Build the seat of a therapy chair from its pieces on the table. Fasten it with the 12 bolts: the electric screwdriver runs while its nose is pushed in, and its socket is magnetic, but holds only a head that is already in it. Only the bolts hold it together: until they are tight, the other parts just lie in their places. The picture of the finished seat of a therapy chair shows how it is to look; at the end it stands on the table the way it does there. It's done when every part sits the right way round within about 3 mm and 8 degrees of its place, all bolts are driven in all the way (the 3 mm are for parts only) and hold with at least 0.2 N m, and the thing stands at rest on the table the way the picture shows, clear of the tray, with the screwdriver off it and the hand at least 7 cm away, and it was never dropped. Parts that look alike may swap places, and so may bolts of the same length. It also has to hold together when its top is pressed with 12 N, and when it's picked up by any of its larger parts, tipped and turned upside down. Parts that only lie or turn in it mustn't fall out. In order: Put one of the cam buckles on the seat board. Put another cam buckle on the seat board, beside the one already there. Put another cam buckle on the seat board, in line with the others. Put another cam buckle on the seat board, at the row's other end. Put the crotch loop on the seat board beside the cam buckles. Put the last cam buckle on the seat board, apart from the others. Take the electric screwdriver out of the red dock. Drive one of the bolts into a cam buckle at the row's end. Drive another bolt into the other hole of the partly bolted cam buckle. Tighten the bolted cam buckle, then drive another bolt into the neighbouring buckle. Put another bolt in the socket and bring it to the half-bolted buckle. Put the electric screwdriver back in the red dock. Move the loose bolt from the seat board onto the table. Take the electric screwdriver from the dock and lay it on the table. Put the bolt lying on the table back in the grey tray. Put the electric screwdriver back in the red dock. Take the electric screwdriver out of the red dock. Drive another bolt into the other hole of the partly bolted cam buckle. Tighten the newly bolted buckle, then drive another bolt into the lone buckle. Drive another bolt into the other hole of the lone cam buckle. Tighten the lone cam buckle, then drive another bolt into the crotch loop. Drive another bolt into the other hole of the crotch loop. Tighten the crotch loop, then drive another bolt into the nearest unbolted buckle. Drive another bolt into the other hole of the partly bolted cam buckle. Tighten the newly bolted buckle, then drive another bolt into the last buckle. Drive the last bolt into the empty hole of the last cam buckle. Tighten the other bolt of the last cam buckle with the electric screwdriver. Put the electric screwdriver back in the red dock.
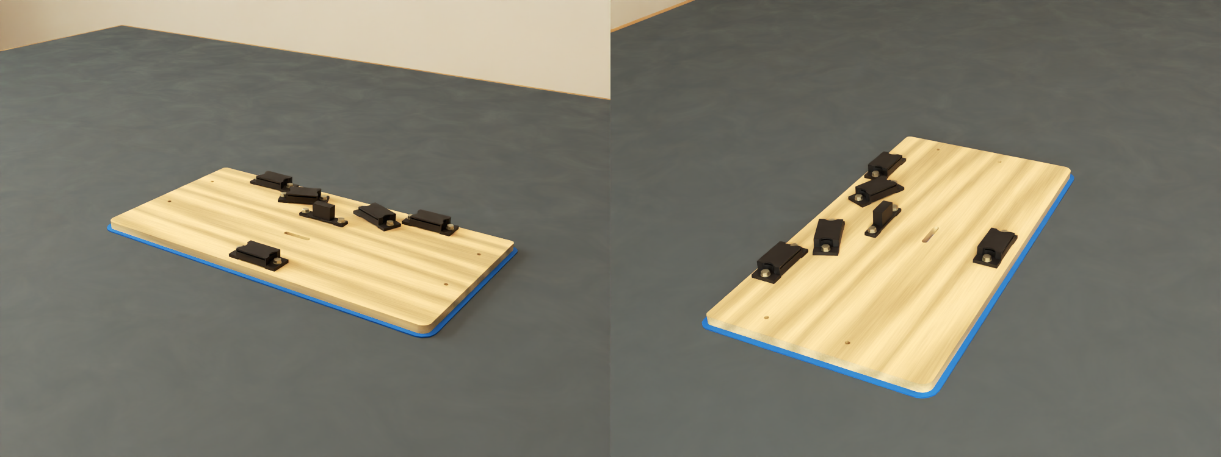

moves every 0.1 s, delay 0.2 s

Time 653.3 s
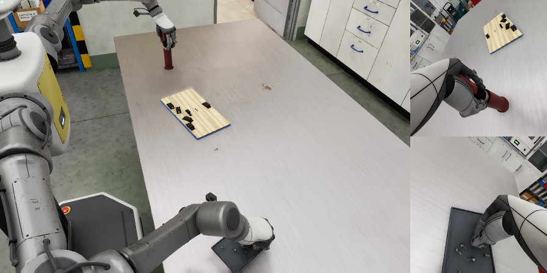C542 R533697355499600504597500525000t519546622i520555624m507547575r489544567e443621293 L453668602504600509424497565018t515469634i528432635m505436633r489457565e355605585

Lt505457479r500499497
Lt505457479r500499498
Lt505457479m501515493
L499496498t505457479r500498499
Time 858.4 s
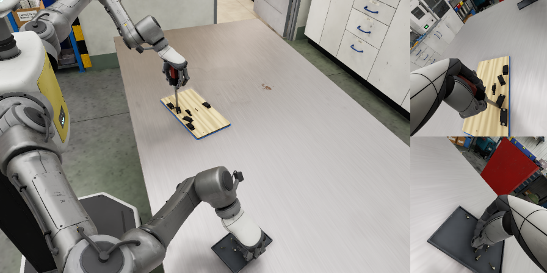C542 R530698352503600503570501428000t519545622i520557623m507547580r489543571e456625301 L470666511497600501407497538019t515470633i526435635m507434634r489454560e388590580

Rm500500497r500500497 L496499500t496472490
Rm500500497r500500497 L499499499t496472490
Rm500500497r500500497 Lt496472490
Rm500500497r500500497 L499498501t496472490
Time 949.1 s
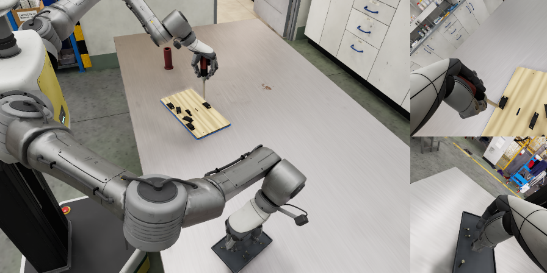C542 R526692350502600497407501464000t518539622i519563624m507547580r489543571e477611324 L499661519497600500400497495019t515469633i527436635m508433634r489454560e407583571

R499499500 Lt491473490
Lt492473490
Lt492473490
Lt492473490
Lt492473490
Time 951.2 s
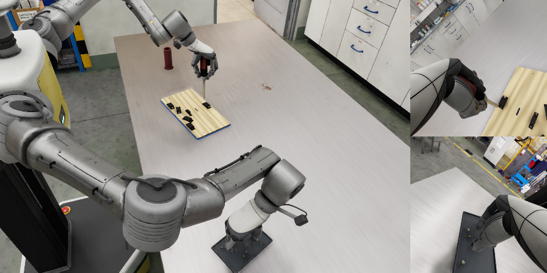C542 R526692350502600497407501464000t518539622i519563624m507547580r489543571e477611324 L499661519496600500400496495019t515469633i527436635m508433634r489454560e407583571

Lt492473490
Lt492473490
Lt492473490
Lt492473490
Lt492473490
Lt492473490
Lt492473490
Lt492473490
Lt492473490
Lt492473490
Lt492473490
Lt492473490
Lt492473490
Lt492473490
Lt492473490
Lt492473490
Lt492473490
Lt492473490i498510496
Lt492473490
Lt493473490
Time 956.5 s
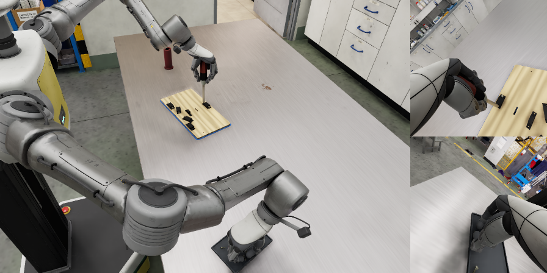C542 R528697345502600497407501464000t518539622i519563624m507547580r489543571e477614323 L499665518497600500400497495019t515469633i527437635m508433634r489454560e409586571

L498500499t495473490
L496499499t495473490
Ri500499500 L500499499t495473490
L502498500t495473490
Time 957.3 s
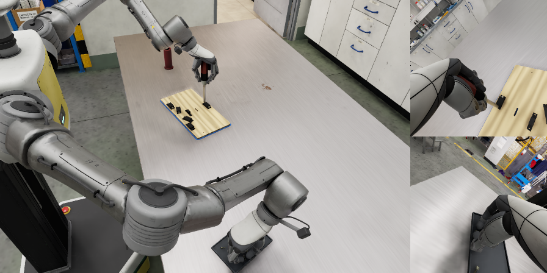C542 R528697345502600497407501464000t518539622i519562624m507547580r489543571e477614323 L499665518496600500400496495018t515469633i527437635m508433634r489454560e409586571

L498499499t495473490
Ri499500501 L496498499t495473490
L499498500t495473490
L502499501t495473490
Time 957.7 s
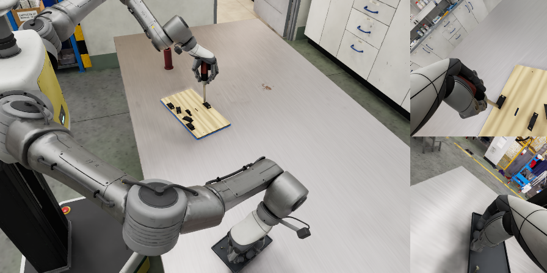C542 R528697345502600497407501464000t518539622i519562623m507547580r489543571e477614323 L499665518496600500400496495018t515469633i527437635m508433634r489454560e409586571

L500499500t496473490
L497499500t496472490
Lt496472490
Lt496473490
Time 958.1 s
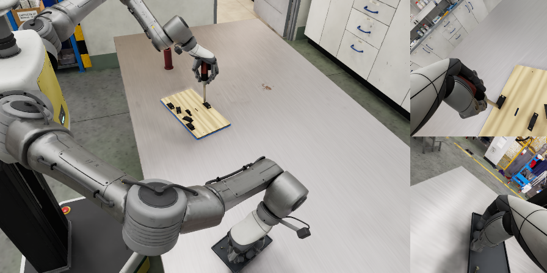C542 R528697345502600497407501464000t518539622i519562624m507547580r489543571e477614323 L500665518496600500400496495018t515469633i527437635m508433634r489454560e409586571

Lt496473490
Lt496473490
Ri499501500 Lt496473490
Lt496472490
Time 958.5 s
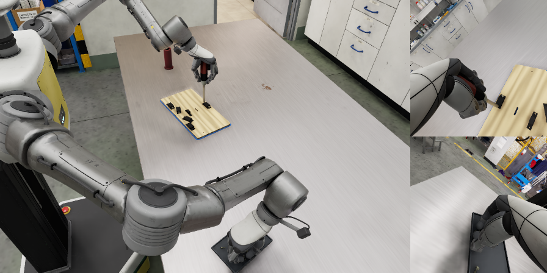C542 R528697345502600497407501464000t518539622i519562624m507547580r489543571e477614323 L499666518496600500400496495018t515469633i527437635m508433634r489454560e409586571

Lt496472490
Lt496473490
Lt496473490
Lt496473490
Lt496472490
Lt496472490
Lt496472490
Lt496473490
Lt497473490
Lt497473490
Lt497472490
Lt497472490
Lt497472490
Ri499501501 Lt497473490
Lt497473490
Lt497473490
Lt497472490
Lt497472490
Lt497472491
Lt497472491
Lt497473490
Lt497473490m498514494
Lt497473490
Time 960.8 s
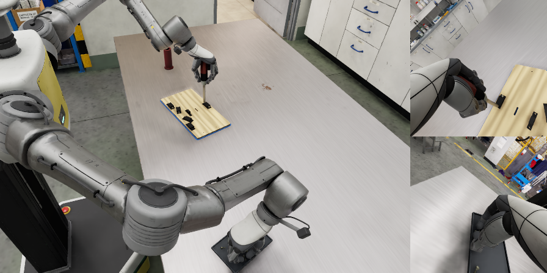C542 R528697345502600497407501464000t518539622i519562624m507547580r489543571e477614323 L499666518496600500400496495018t515469634i527436635m508432634r489454560e409586571

Lt497473490
Lt497473490i497510496
Lt497473490
Lt497473490
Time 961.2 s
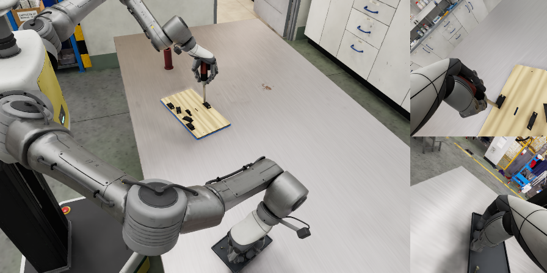C542 R528697345502600497407501464000t518539622i519562624m507547580r489543571e477614323 L499666518496600500400496495018t515469633i527436635m506432634r489454560e409586571

Lt497473490
Lt497473490
Lt497473490i497511496
Ri499502501 Lt497473490
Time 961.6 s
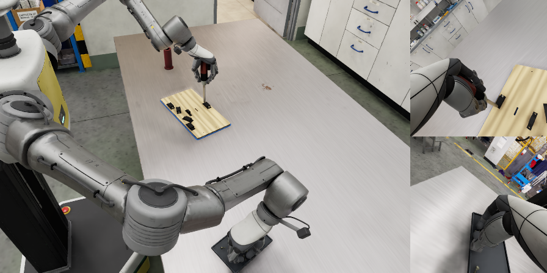C542 R528697345502600497407501464000t518539622i519562624m507547580r489543571e477614323 L499666518496600500400496495018t515469633i527436635m506432634r489454560e409586571

Lt497473490
Lt497473490
Lt497473490
Lt497473490
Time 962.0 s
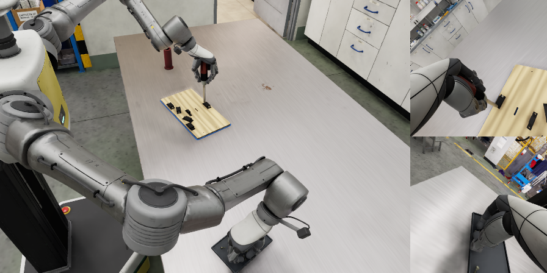C542 R528697345502600497407501464000t518539622i519563624m507547580r489543571e477614323 L499666518496600500400496495018t515469633i526436635m506433634r489454560e409586571

Lt497473490
Lt496473490
Lt496473490
Lt496473490
Lt496473490
Lt496473490
Lt496473490
Lt496473490
Lt496473490
Lt496473490
Lt496473490
Lt496473490
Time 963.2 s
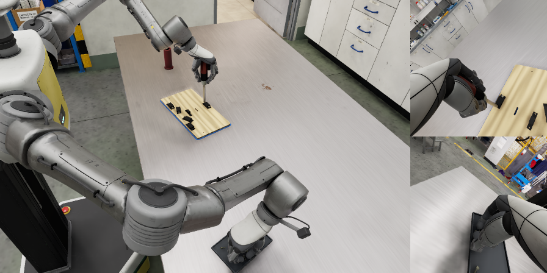C542 R528697345502600497407501464000t518539622i519563624m507547580r489543571e477614323 L499666518496600500400496495018t515469633i526436635m506433634r489454560e409586571

Lt496473490
Lt496473490
Lt496473490
Lt495473490
Lt495473490
Lt495473490
Rt500501500i500499500 Lt495473490
R499500501t501504500i501495500 L499499500t495473490
R499501501 L498500501t495473490
Rt501505500i501495500 L498501501t495473490
Rt500502500i500499500 L499501500t495473490
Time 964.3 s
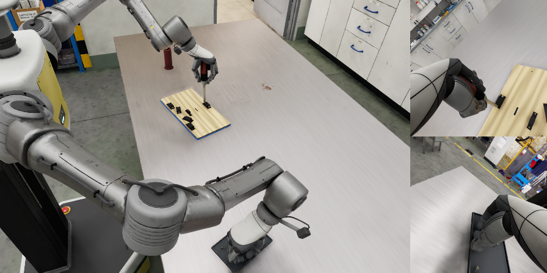C542 R528697345502600497407501464000t518542622i520559623m507547580r489543571e477614324 L499666518497600500400497495018t515469633i526436635m506433634r489454560e409587571

R500501500t500503499i500498499m500500499r500500499 L501500500t495473490
Rt500505498i500495498m500500496r500500497 L503500500t495473490
L500500499t495473490
R499500500t500504499m500500497r500500497 L496500499t495472490
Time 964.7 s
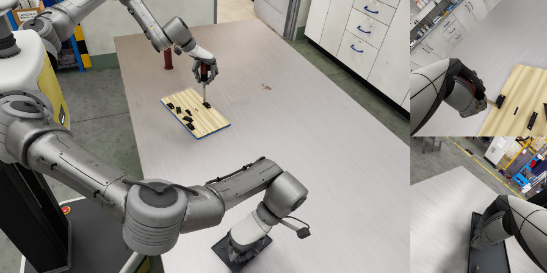C542 R528698345502600497407501464000t519544622i520557623m507547579r489543570e478615324 L500666518496600500400496495018t515469634i526436635m506433634r489454560e409587571

Rt500504499m500500497r500500497 L498500500t495473490
Ri500497499m500500497r500500497 L502499500t495473490
Rm500500497r500500497 L500499501t494473490
Rm500500497r500501497 L496499502t494472489
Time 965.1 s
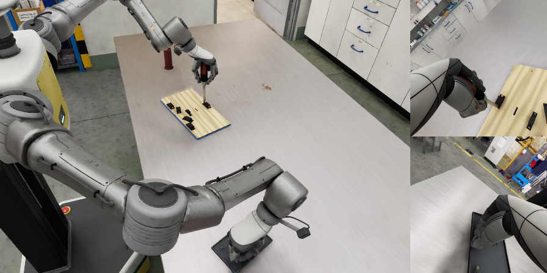C542 R528698345502600497407501464000t519544622i520556623m507547574r489543566e477615324 L500666518496600500400496495018t515469634i526436635m506433634r489454560e410587571

Rm500500497 L498499502t494472489
Rm500500497 L502500501t494473490
Rt500504498m500501498r500501499 L500500500t494473490
Rt500504498 L496500500t494472490e500498499
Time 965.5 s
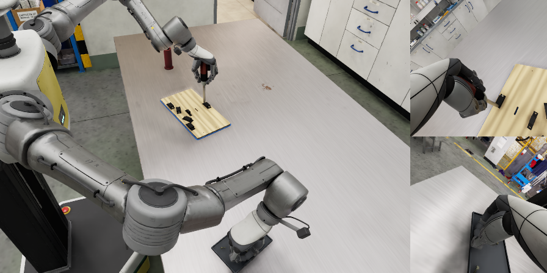C542 R528698345502600497407501464000t519544622i520556623m507547571r489544563e477615324 L500666519496600500400496495018t515469633i526436635m506433634r489454560e409587571

Rr500502499 L498500500t494472490
Rt500504499 L502500500t494473490
Rt500504499 Lt494473490
L499500500t494472489
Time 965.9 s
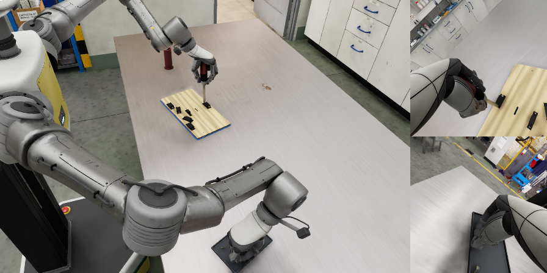C542 R528698345502600497407501464000t519544622i520556623m507548570r489546562e477615324 L500666519497600500400496495018t515469633i526436635m506433634r489454560e409586570

Lt494472489
Lt494472490
Lt494473490
Lt493473490m501513494
Lt493472490
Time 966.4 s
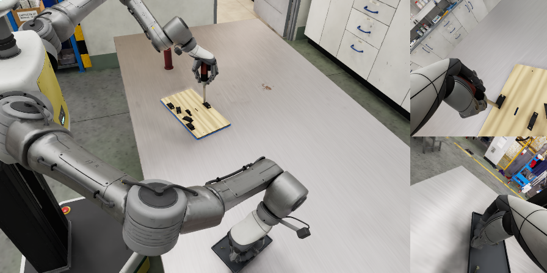C542 R528698345502600497407501464000t519544622i520556623m507548570r489546562e477615324 L500666518496600500400496495018t515469633i526436635m506433634r489454560e409586570

Lt493472489
Lt494472489
Lt494472490
Lt494472490
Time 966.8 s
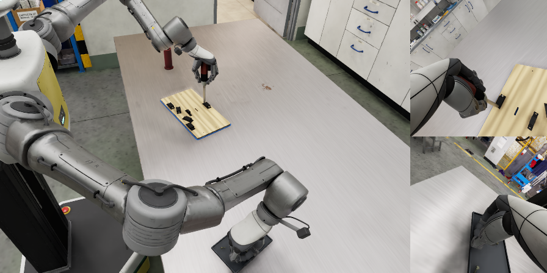C542 R528698345502600497407501464000t519544622i520556623m507548570r489546562e477615324 L500666519496600500400496495019t515469633i526436635m508433634r489454560e409586570

Lt494472490i497510497
Lt494472490
Rt500504499 Lt494472489
Rt500504499 L499502500t494472489i498510496
Rt500504498 L499504500t494472490
Rt500504498 L499505500t494472490
Rt500504498 L499504500t494472490
Rt500504499 Lt494472490m499513495
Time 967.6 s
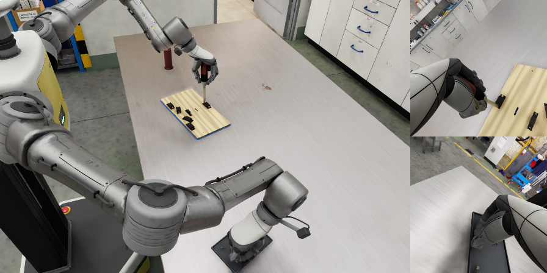C542 R528698345502600497407501464000t519544622i520556623m507548570r489546562e477615324 L500667518497600500400497495018t515469633i527437635m508433634r489454560e409587570

Rt500504499 Lt494472490
Rt500504499 Lt494472490
Rt500504499 Lt494472490
Rt500504498 Lt494472490
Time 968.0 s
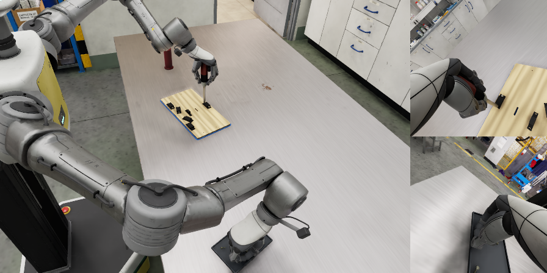C542 R528698345502600497407501464000t519544622i520556623m507548570r489546562e477615324 L500667518497600500400497495018t515469633i527437635m508433634r489454560e410587570

Rt500504498 Lt494472490
Rt500504498 Lt494472490
Rt500504499 Lt494472490
Rt500504499 Lt494472490
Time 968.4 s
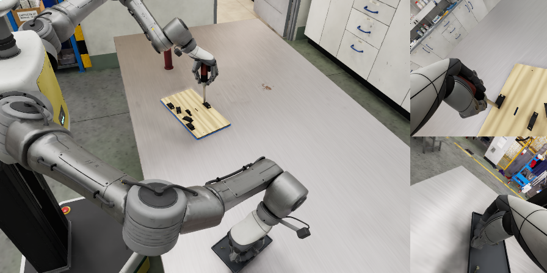C542 R528698345502600497407501464000t519544622i520556623m507548570r489546562e477615324 L500667518497600500400497495018t515469633i527437635m508433634r489454560e410587570

Rt500504499 Lt494472490
Rt500504499 Lt494472490
Rt500504498 Lt494472490
Rt500504498 Lt494472490m499513494
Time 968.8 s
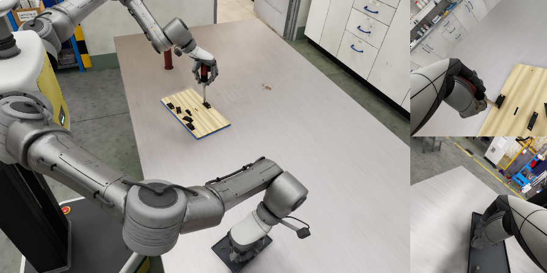C542 R528698345502600497407501464000t519544622i520556623m507548570r489546562e477615324 L500667518497600500400497495018t515469633i527437635m508433634r489454560e410587570

Rt500504498 Lt494472490
Rt500504499 Lt494472490
Rt500504499 Lt494472490i497509497
Rt500504499 L499500500t494472490
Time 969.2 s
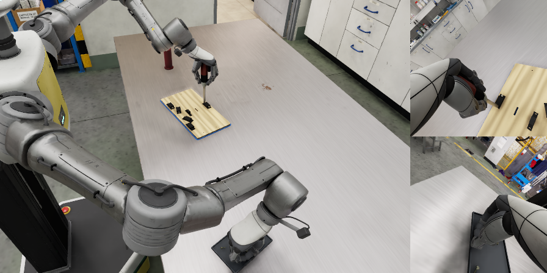C542 R528698345502600497407501464000t519544622i520556623m507548570r489546562e477615324 L500667518496600500400497495018t515469633i527437635m508433634r489454560e410587570

Rt500504499 L499498500t494472490
Rt500504498 L499497500t494472489
Rt500504498 L500496500t494472489
Rt500504498 Lt494472489i498510496
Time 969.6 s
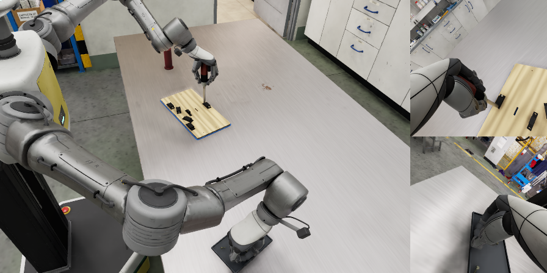C542 R528698345502600497407501464000t519544622i520556623m507548570r489546562e477615324 L499667518496600500400496495019t515469633i526436635m508432634r489454560e409587570

Rt500504499 Lt494472489
Rt499504499 Lt494472489
Rt499504499 Lt495472490
Rt499504498 Lt495472490
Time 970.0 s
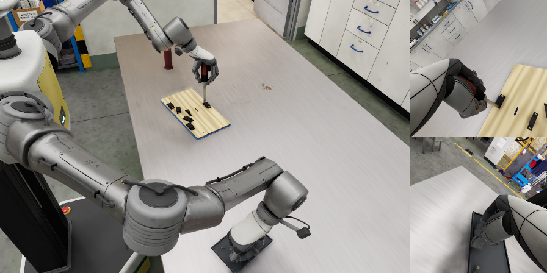C542 R528698345502600497407501464000t519544622i520556623m507548570r489546562e477615323 L500667518496600500400496495018t515469633i527436635m508432634r489454560e409587570

Rt499504498 Lt495472490
Rt499504498 Lt495472490i497509497
Rt499504499 Lt495472490
Rt499504499 Lt495472490
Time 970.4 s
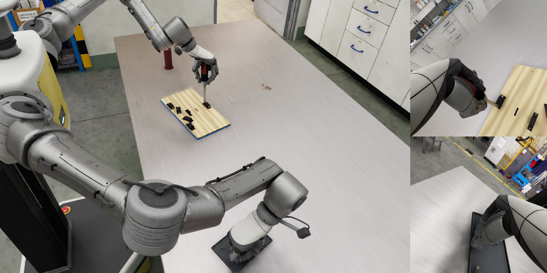C542 R528698345502600497407501464000t519544622i520556623m507548570r489546562e477615324 L500666518496600500400496495018t515469633i527436635m508432634r489454560e409587570

Rt499504499 Lt495472489
Rt499504498 Lt495472489i498510496
Rt499504498 Lt495472489
Rt499504498 Lt495472490
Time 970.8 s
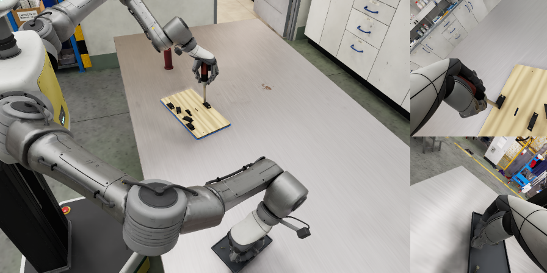C542 R528698345502600497407501464000t519544622i520556623m507548570r489546562e477615324 L500666518496600500400496495019t515469633i526436635m508432634r489454560e409587570

Rt499504499 Lt495472490
Rt499504499 Lt495472490i498509497
Rt499504499 Lt495472490
Rt499504498 Lt495472490
Rt499504498 Lt495472490
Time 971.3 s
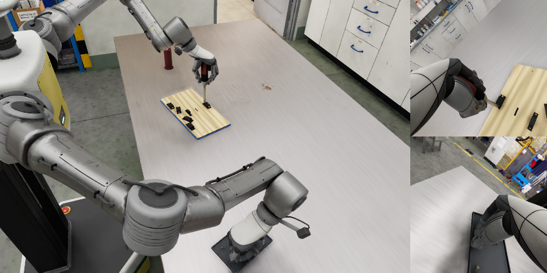C542 R528698345502600497407501464000t519544622i520556623m507548570r489546562e477615324 L500666518496600500400496495018t515469633i527436635m508432634r489454560e409587570

Rt499504498 Lt495472490i497509497
Rt499504499 Lt495472490
Rt499504499i501497499 Lt495472490
Rt499504499 Lt495472490
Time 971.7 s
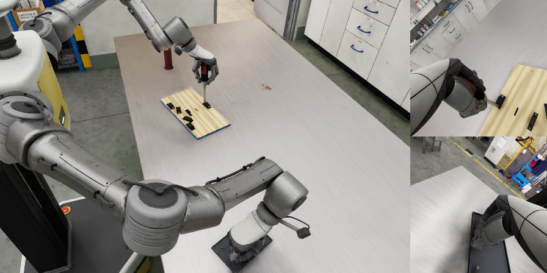C542 R528698345502600497407501464000t519544622i520556623m507548570r489546562e477615324 L500666518496600500400496495019t515469633i527436635m508432634r489454560e409587570

Rt499504498 Lt495472490
Rt499504498 Lt495472490
Rt499504498 Lt495472490
Rt499504499 Lt495472490
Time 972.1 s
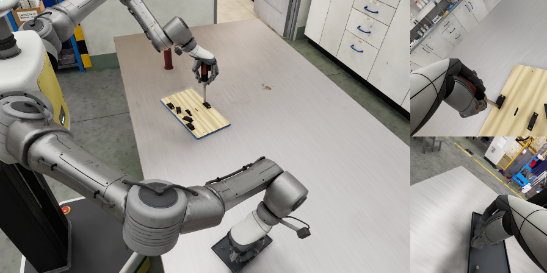C542 R528698345502600497407501464000t519544622i520556623m507548570r489546562e477615324 L500666518496600500400496495019t515469633i527436635m508432634r489454560e409587570

Rt499504499 Lt495472490
Rt499504499 Lt495472490
Rt499504498 Lt495472490
Rt499504498 Lt495472489
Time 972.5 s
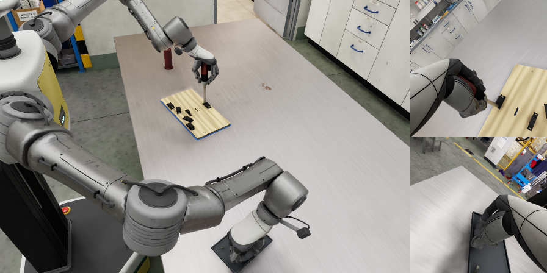C542 R528698345502600497407501464000t519544622i520556623m507548570r489546562e477615324 L500666518496600500400496495019t515469633i527436635m508432634r489454560e409587570

Rt499504498 Lt495472489
Rt499504499 Lt495472490
Rt499504499 Lt495472490
Rt499504499 Lt495472490
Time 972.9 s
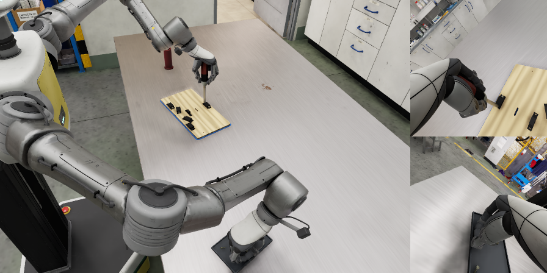C542 R528698345502600497407501464000t519544622i520556623m507548570r489546562e477615324 L500666518496600500400496495019t515469633i527436635m508432634r489454560e409587570

Rt499504498 L498498500t495472490
Rt499504498 Lt495472490
Rt499504498 L498498501t495472490
Rt499504499 L498499501t495473490
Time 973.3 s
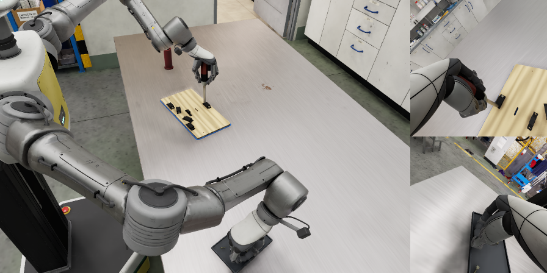C542 R528698345502600497407501464000t519544622i520556623m507548570r489546562e477615324 L499666518496600500400496495019t515469633i527436635m508432634r489454560e409587571

Rt499504499 L500500500t495473490
Rt499504499 L502499500t495472490
Rt499504498 L500499500t495472489
Rt499504498 L496499501t495472489
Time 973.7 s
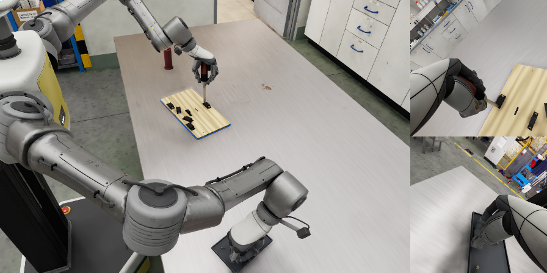C542 R528698345502600497407501464000t519544622i520556623m507548570r489546562e477615324 L500666519496600500400496495019t515469634i527436635m508432634r489454560e409587570

Rt499504498 L497499501t495472489
Rt499504499 L502499501t495473490
Rt500504499 L501499501t495473490m498514494
Rt500504499 L496499500t495472489
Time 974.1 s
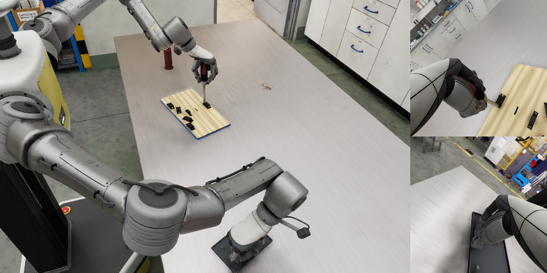C542 R528698345502600497407501464000t519544622i520556623m507548570r489546562e477615324 L500667519496600500400496495019t515469633i527436635m508432634r489454560e409587571

Rt500504499 L497499499t495472490m499514494
Rt500504499 L502499498t495473490
Rt500504498 L501499498t495473490
Rt500504498 L496498498t495472490
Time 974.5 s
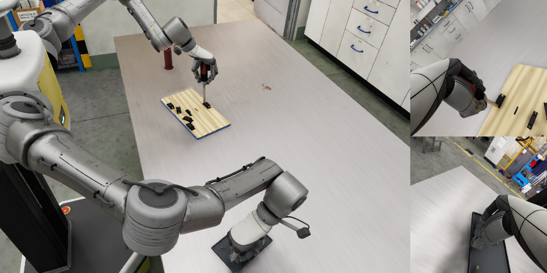C542 R528698345502600497407501464000t519544622i520556623m507548570r489546562e477615324 L500667519496600500400496495018t515469633i526436635m507432634r489454560e409587571

Rt500504498 L497497499t495472490
Rt500504499 L502497499t495473490
Rt500504499 L501497500t495473490
Rt500504499 L496497501t495472490
